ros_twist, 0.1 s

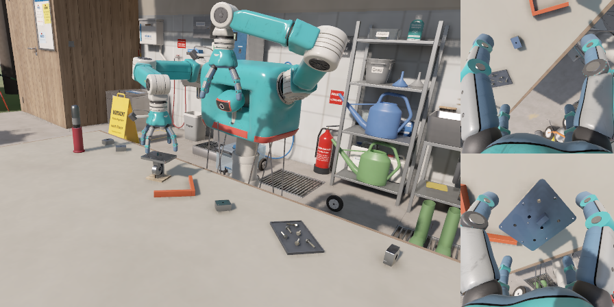R 463 10 124, 0 0 -100, -91 -42 0, 120, tips 0 -67 123, 67 0 124, 0 67 123, -67 0 123. L 390 252 338, 0 0 -100, 0 -100 0, 126, tips 0 73 123, 73 0 123, 0 -73 123, -73 0 123. Base. Camera 1041 986 470, -66 -69 -31, -73 68 6

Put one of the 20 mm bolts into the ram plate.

right_twist: {linear: {x: -0.010, y: -0.052, z: 0.058}, angular: {x: 0.00, y: 0.01, z: -0.30}}
right_gripper: {position: 0.120}
right_thumb: {thumb_x: 0.000, thumb_y: 0.000, thumb_z: 0.000}
right_index: {index_x: 0.000, index_y: 0.000, index_z: 0.000}
right_middle: {middle_x: 0.000, middle_y: 0.000, middle_z: 0.000}
right_ring: {ring_x: 0.000, ring_y: 0.000, ring_z: 0.000}
left_twist: {linear: {x: 0.000, y: -0.002, z: 0.005}, angular: {x: 0.00, y: 0.00, z: 0.00}}
left_gripper: {position: 0.109}
left_thumb: {thumb_x: 0.000, thumb_y: -0.027, thumb_z: 0.001}
left_index: {index_x: -0.032, index_y: 0.000, index_z: 0.001}
left_middle: {middle_x: 0.000, middle_y: 0.032, middle_z: 0.001}
left_ring: {ring_x: 0.032, ring_y: 0.000, ring_z: 0.001}
cmd_vel: {linear: {x: 0.000, y: 0.000}, angular: {z: 0.00}}
